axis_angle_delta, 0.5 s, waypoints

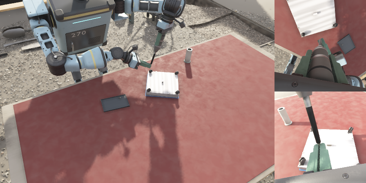R 503 232 136, 35 82 -46, 93 -33 12, 2. L 507 288 278, 0 -30 -95, 49 -83 27, 36. Base. Camera 1362 -310 909, -63 34 -70, 47 88 1

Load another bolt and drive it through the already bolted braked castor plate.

right position: 0.0 0.4 0.9; rotation: 0.84 -0.12 0.53 0.2; gripper: 0.0
left position: 0.0 0.0 0.0; rotation: 0.81 -0.54 0.22 0.1; gripper: 0.1
base: 0.0 0.0 0.0
